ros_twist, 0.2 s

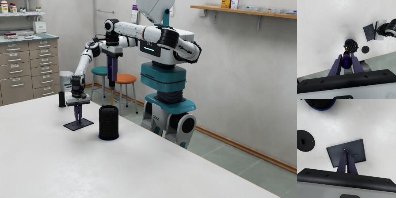R 524 -160 17, 0 -3 -100, 99 -15 0, 6. L 439 94 346, 1 0 -100, 0 -100 0, 35. Base. Camera 1179 1447 805, -55 -76 -35, -82 57 4

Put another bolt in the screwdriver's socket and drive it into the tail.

right_twist: {linear: {x: 0.002, y: 0.003, z: 0.000}, angular: {x: 0.00, y: 0.00, z: 0.00}}
right_gripper: {position: 0.008}
left_twist: {linear: {x: 0.000, y: 0.000, z: 0.000}, angular: {x: 0.00, y: 0.00, z: 0.00}}
left_gripper: {position: 0.000}
cmd_vel: {linear: {x: 0.000, y: 0.000}, angular: {z: 0.00}}
